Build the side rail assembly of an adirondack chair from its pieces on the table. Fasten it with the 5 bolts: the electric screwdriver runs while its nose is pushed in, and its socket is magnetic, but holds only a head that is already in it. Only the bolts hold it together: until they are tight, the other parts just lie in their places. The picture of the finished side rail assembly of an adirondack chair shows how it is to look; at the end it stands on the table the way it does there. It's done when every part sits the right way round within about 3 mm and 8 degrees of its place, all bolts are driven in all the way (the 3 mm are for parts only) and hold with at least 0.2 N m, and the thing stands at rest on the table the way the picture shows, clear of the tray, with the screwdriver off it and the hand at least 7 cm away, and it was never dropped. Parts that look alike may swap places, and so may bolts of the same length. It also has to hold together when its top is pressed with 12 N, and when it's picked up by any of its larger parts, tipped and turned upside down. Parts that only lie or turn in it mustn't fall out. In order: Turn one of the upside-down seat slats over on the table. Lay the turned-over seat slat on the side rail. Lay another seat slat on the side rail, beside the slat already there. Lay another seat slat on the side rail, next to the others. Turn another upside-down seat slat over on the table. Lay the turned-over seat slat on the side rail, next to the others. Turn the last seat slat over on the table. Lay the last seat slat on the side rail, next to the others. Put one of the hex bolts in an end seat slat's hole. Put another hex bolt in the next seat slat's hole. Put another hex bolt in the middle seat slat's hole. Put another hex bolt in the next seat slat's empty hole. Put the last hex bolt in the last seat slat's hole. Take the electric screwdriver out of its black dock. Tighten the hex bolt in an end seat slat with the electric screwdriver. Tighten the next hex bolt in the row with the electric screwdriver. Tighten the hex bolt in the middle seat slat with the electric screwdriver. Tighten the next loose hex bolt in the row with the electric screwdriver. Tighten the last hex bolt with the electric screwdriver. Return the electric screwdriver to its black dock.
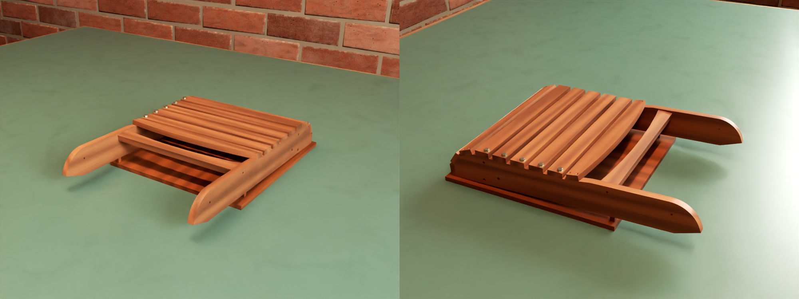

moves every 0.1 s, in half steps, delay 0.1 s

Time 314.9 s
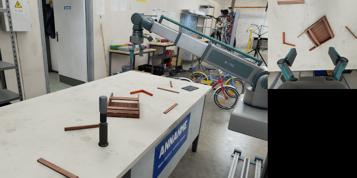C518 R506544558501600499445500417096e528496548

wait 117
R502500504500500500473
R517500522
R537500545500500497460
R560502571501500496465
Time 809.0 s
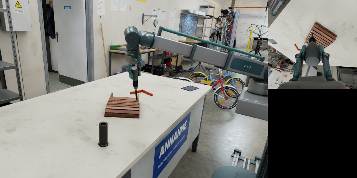C518 R502557506510593535416526453036e521510491

R438444383477478501500
R435464376477476501500
R433480372474476502500
R433490370474476502500
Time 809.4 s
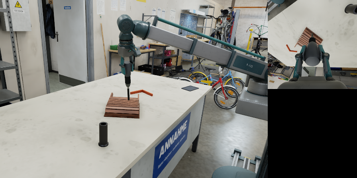C518 R491549486506597523423519439036e512501479

R433496370474476502500
R432498371474476502500
R432498374476476503500
R435498384476478503500
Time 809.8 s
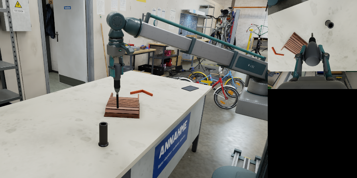C518 R480549465502600509432508427036e502499467

R444498395482482502500
R454504416484486501500
R469520444
R483544466
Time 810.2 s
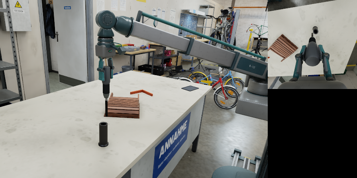C518 R472550450501600500439501421036e494499458

R492578484
R497602493
R500610497
R501598498
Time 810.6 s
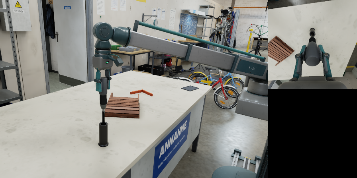C518 R470565448501600499439500421036e494513456

R503576500
R502552501
R502530501
hold
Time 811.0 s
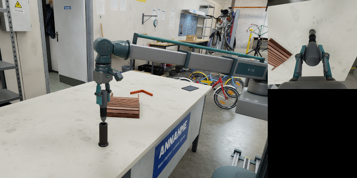C518 R471576448501600499439500421036e494523456

hold
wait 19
R500502500
R500508500499500502500
R500514500
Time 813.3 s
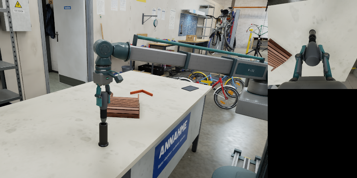C518 R471577448501600499439500421036e494523456

R500516500
R500516500
R500514500
R500512500
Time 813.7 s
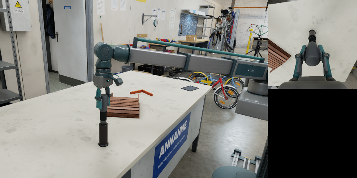C518 R471580448500600499439499421036e494527456

R500510500
hold
R500504500
hold
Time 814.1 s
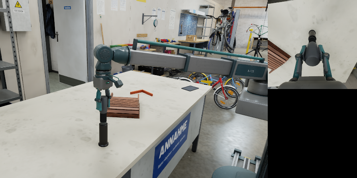C518 R471582448501600499439499421036e494528456

R500500500
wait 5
R500502500500500500525
hold
hold
hold
hold
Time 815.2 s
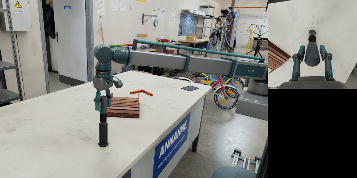C518 R471582448501600499439499421062e494528456

hold
R500494500
R500472500
R500442500
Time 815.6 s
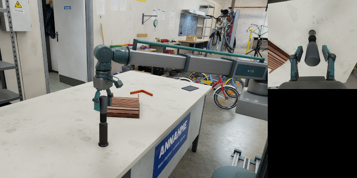C518 R471581448501600499439499421062e494527456

R500416500
R500402500
R500410500
R502428501
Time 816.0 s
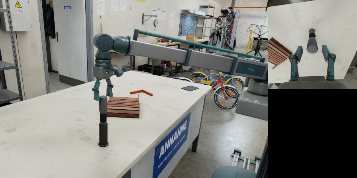C518 R471566448500600499439499421061e494514456

R500456500
hold
hold
R500498500
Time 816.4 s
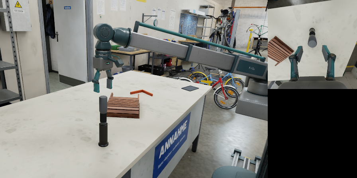C518 R471561448501600499439499421061e494509456

hold
hold
hold
hold
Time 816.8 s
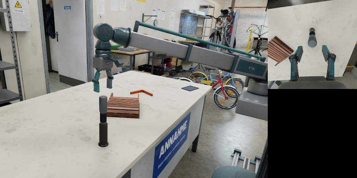C518 R471561448501600499439499421061e494509456

hold
hold
hold
hold
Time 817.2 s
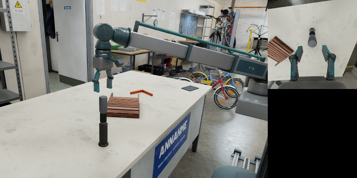C518 R471561448501600499439499421061e494509456

done
